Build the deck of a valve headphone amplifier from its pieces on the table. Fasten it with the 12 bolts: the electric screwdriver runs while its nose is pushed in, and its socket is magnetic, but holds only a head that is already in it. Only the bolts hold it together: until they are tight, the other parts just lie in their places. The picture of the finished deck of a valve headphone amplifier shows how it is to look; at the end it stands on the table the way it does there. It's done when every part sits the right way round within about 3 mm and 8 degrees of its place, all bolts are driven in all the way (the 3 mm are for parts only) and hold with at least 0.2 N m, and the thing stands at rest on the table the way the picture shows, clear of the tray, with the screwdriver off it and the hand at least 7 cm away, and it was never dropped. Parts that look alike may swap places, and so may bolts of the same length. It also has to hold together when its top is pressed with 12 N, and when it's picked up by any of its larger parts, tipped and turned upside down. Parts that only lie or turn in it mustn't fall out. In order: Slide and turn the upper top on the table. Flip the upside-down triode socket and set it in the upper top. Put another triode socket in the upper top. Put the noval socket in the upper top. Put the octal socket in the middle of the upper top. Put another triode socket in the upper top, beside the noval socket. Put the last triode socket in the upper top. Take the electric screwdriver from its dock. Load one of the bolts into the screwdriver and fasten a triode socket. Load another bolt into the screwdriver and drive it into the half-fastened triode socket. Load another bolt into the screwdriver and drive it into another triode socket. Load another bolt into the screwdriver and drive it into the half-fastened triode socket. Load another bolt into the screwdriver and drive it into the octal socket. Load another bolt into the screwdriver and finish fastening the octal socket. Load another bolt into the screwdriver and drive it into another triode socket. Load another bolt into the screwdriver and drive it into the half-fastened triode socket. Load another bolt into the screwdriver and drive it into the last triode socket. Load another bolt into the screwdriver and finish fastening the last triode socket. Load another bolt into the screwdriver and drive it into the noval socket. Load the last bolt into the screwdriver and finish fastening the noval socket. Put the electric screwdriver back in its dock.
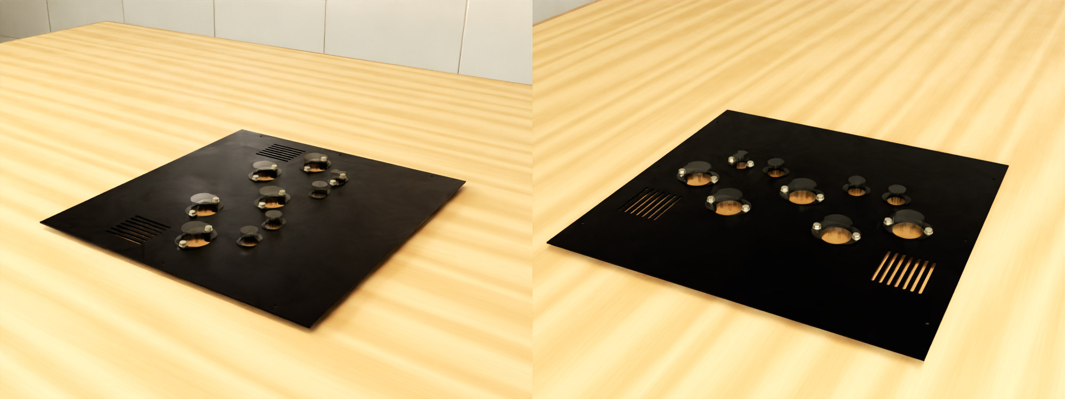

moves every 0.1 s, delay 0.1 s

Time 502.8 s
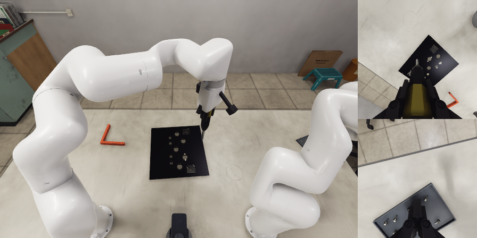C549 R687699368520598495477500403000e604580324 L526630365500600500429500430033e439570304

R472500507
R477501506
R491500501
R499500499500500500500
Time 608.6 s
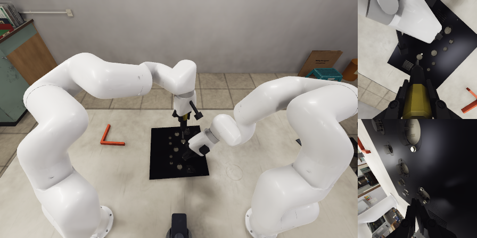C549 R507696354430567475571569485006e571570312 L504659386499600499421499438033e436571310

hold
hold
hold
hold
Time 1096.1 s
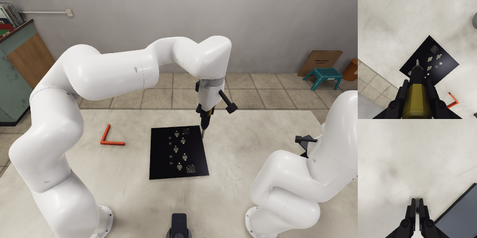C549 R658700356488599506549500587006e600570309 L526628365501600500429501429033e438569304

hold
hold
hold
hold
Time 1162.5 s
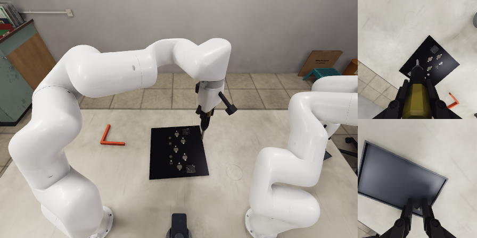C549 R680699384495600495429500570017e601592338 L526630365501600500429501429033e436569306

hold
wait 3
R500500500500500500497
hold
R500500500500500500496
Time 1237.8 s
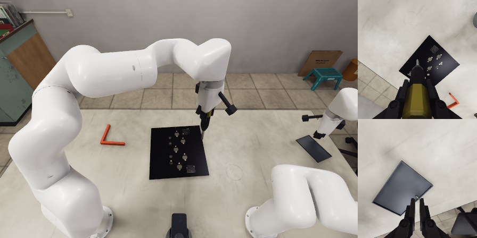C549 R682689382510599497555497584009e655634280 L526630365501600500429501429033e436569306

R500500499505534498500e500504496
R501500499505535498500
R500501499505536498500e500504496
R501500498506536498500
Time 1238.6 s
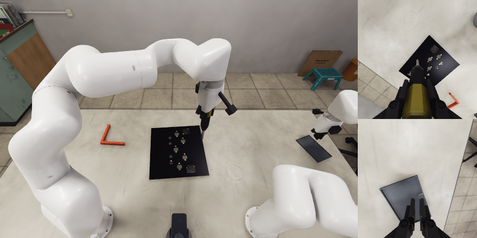C549 R682689381514599501599486498009e655636277 L526630365501600500429501429033e436569306

R501500499507535499500
R500500499507535499500e500505495
R500500499507535499500
R501499499508535499500e499507496
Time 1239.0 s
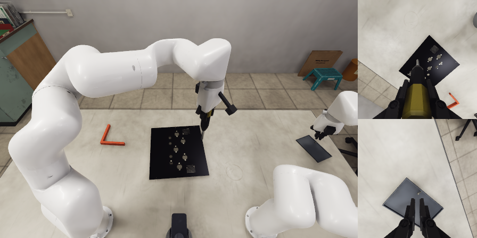C549 R683689380516599502585487450009e655637275 L526630365501600500429501429033e436569306

R502498500508534499500
R501500499508534500500
R501500499507531500500e499505497
R501500498506527500500
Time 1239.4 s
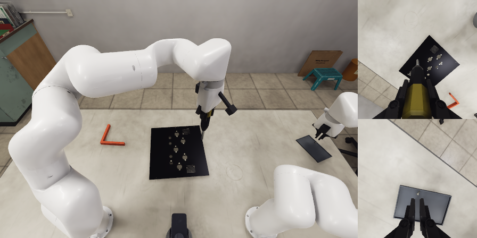C549 R683688380519598505551494414009e654639273 L526630365501600500429501429033e436569306

R500501499504520500500
R501500499503514500500
R499501500502508500500
R500500500501503500500
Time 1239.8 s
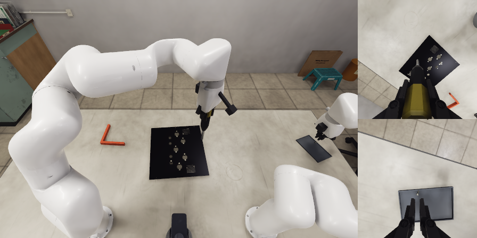C549 R683689380520598505527500404009e654641272 L526630365501600500429501429033e436569306

hold
hold
hold
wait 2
R499500500e500473497
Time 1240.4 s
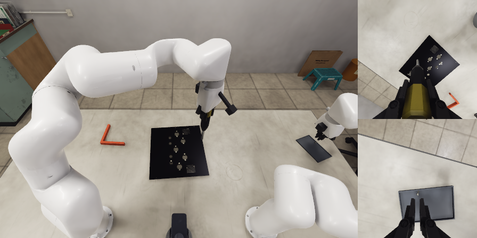C549 R684689380520598506526500403009e654641272 L526630365501600500429501429033e436569306

Re497445496
Re492431500
Re486432505
Re481435511
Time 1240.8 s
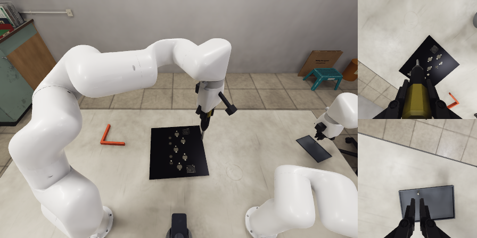C549 R683689380521598505526499403009e653623272 L526630365501600500429501429033e436569306

Re476438517
Re473445522
Re470450526
Re468457529
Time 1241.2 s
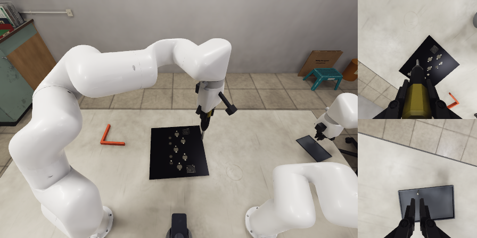C549 R683689380520598505526499403009e644598279 L526630365501600500429501429033e436569306

R501500499e468464530
Re468470530
Re468476530
Re471482528
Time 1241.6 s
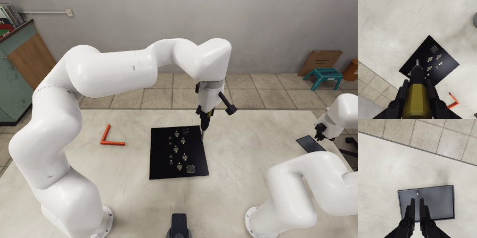C549 R683689380520598505526500403009e631583291 L526630365501600500429501429033e436569306

R501498500e476487523
hold
hold
hold
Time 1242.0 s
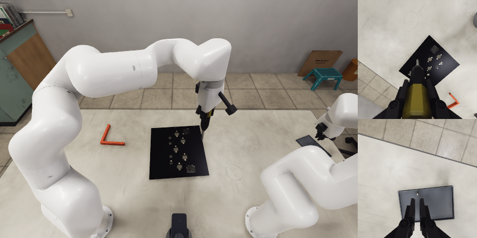C549 R684689379520598505526500403009e622578300 L526630365501600500429501429033e436569306

hold
hold
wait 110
R503502501500500500503
R509507502500499500503
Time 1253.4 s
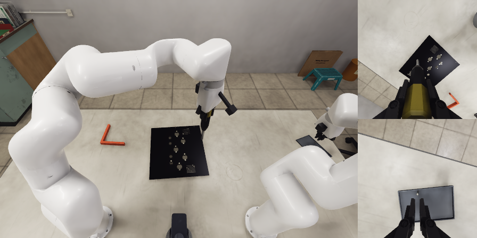C549 R683689379520598505526500403009e622578300 L526630365501600500429501429033e436569306

R514513503500499500491
R514515504500499500500
R510514504500499500500
R506512502
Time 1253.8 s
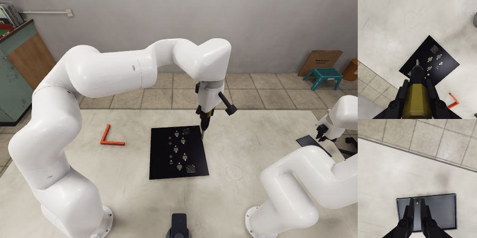C549 R688693381520598505527500404011e626582302 L526630365501600500429501429033e436569306

R502511500
hold
hold
hold
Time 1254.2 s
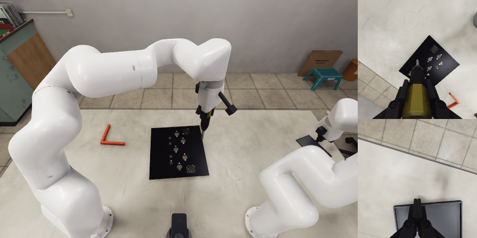C549 R689697381520598506528500404000e629584303 L526630365501600500429501429033e436569306

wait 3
R500502500
R500504499
R500505499
hold
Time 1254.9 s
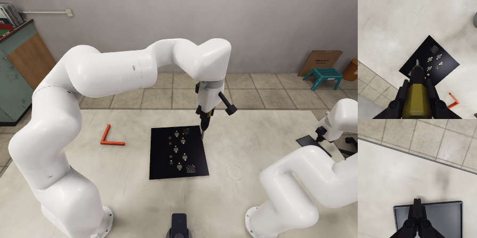C549 R689698381520598506528500404000e629584303 L526630365501600500429501429033e436569306

hold
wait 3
R499500500
R493500498
R483500495
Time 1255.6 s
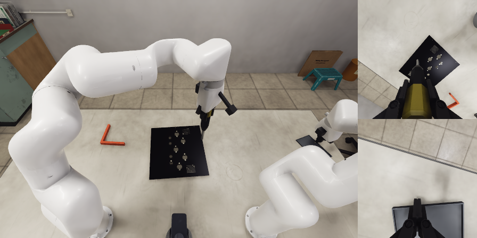C549 R689699381520598506528500404000e629584303 L526630365501600500429501429033e436569306

R479500494e487489500
R486500496
R495501498
hold
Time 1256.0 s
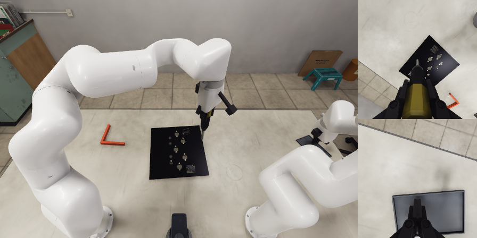C549 R683698379520598506528500404000e625581303 L526630365501600500429501429033e436569306

hold
hold
hold
R500498500
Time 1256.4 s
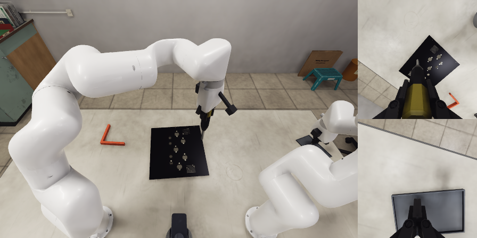C549 R683698379520598506528500404000e625581303 L526630365501600500429501429033e436569306

R499493500
R496487499501500499507
R490482498501500498500
R487481496500500498509
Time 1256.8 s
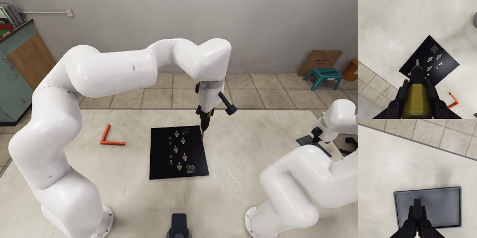C549 R681695379521598506528500404000e623579302 L526630365501600500429501429033e436569306

R487482496500500498500
R491487496
R495494499
hold
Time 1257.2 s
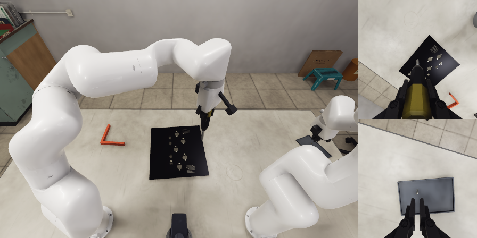C549 R677689377523597507528500404008e616574300 L526630365501600500429501429033e436569306

hold
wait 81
R502502500
R508506502
R513511503
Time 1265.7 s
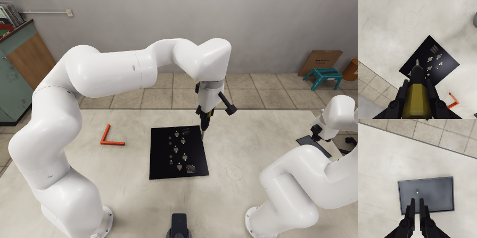C549 R677689377523597506528500404008e616574300 L526630365501600500429501429033e436569306

R516514504
R514515505
R509514503
R503511501
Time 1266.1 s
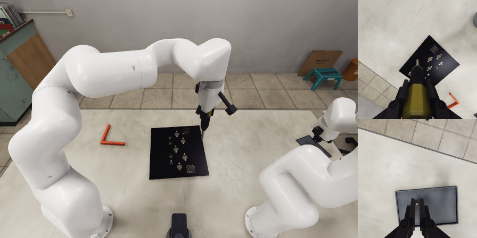C549 R683694379522597506527500404008e622578302 L526630365501600500429501429033e436569306

R500508500
R500505500501501499500
R500503501
R500504499500500500500
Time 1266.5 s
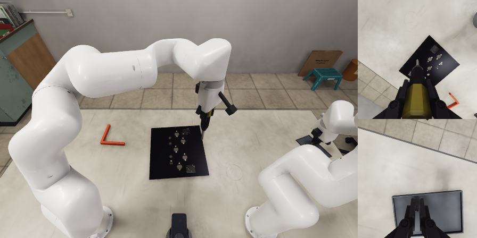C549 R684698379523597507527500404008e624580304 L526630365501600500429501429033e436569306

R501504499
R501503500
R501503501
R501504500
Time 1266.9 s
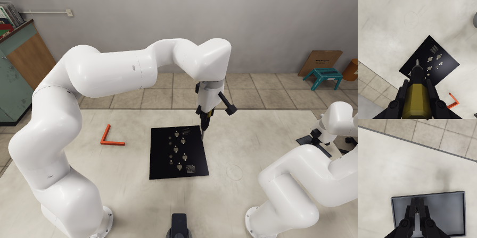C549 R684699379523597507527500404008e624581304 L526630365501600500429501429033e436569306

hold
R500503500
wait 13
R499501500
R499498500
R499497501
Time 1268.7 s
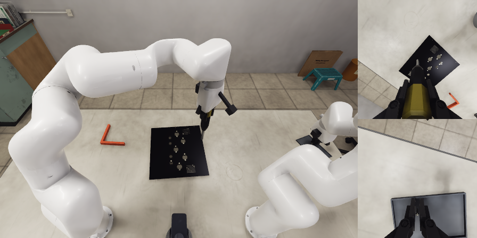C549 R684699379523597507527500404008e625581304 L526630365501600500429501429033e436569306

R500497501
hold
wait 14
R500502499
R499503499
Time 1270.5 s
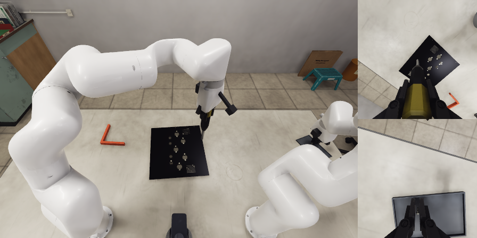C549 R684699380523597507527500404008e624581304 L526630365501600500429501429033e436569306

hold
hold
hold
hold
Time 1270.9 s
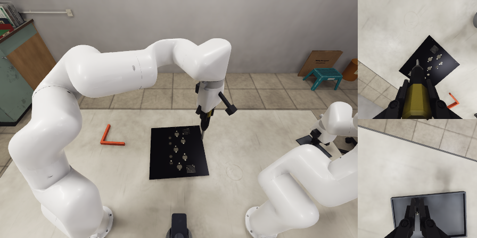C549 R684699379523597507527500404008e624581304 L526630365501600500429501429033e436569306

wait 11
R500500500500500500492
hold
hold
hold
hold
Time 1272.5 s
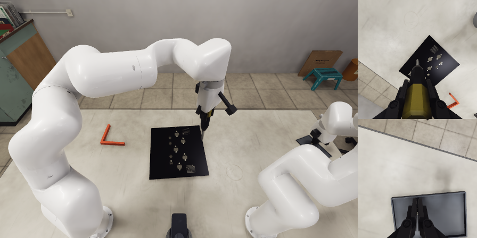C549 R684699379523597507527500404002e624581304 L526630365501600500429501429033e436569306

hold
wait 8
R500499500 L500498500
R500492500 L501496500
R499482500 L502493500
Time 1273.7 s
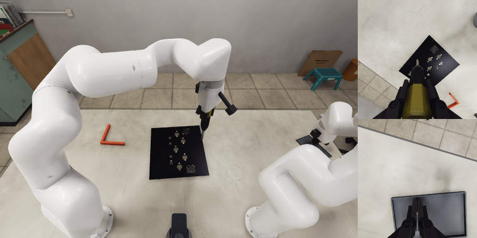C549 R684699379523597507527500404002e624581304 L526630365501600500429501429033e436569306

R499468501499500502500 L501493500
R497460500498500506500e489488486
R484459500497500510500
R466468499495499512500
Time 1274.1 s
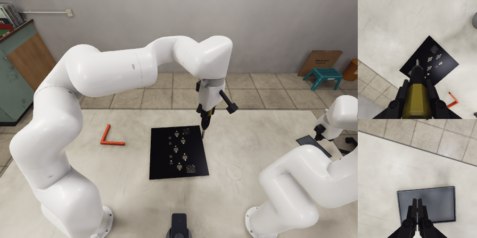C549 R683688379520598506527500404002e620577301 L526628365501600500429501429033e436570307

R449481502495499514500 L500499500
R445488503495499514500
R441494500494499514500
R438495500494499514500e488494498
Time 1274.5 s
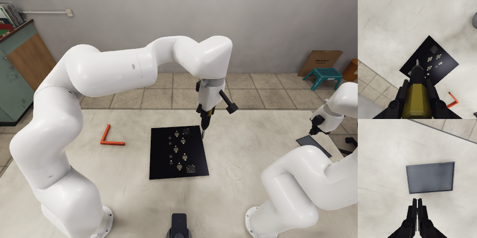C549 R666679380503600500528499404002e613572299 L526628365501600500429501429033e436570307

R440495500495499514500
R442498498495500515500
R441497500495499514500
R439496500495499514500
